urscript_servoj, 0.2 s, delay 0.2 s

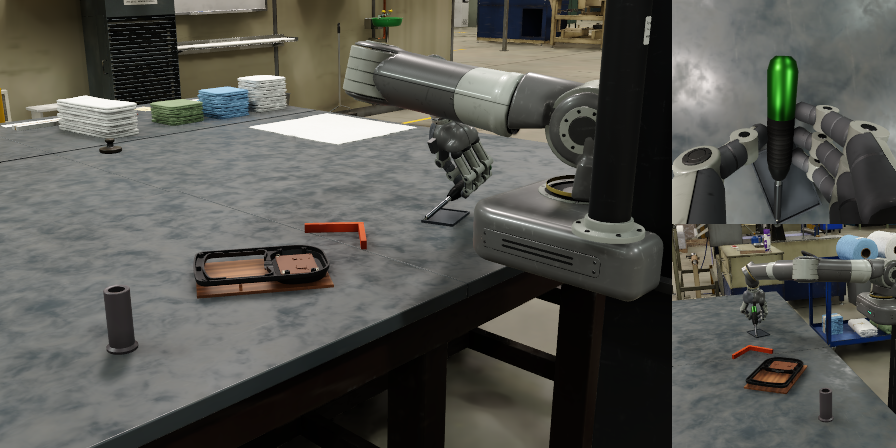R joints -17 81 -81 88 48 70 103, 595 -392 77, -6 -42 -91, -99 11 1, 24, tips 0 -28 175, 30 19 177, 0 19 178, -30 19 178. Torso joints 704. Base. Camera -533 1066 542, 70 -65 -30, -68 -73 -1
servoj([-0.3007, 1.4143, -1.4070, 1.5395, 0.8371, 1.2153, 1.7899])
rq_move(215)
set_thumb([0.000, -0.028, 0.175])
set_index([0.030, 0.019, 0.177])
set_middle([0.000, 0.019, 0.178])
set_ring([-0.030, 0.019, 0.178])
set_torso([0.704])
set_base([0.000, 0.000, 0.0000])

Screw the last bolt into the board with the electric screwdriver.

servoj([-0.3219, 1.4237, -1.4378, 1.5618, 0.8446, 1.1758, 1.8056])
rq_move(240)
set_thumb([0.000, -0.007, 0.168])
set_index([0.030, 0.007, 0.173])
set_middle([0.000, 0.006, 0.173])
set_ring([-0.030, 0.007, 0.174])
set_base([0.000, 0.000, -0.0005])
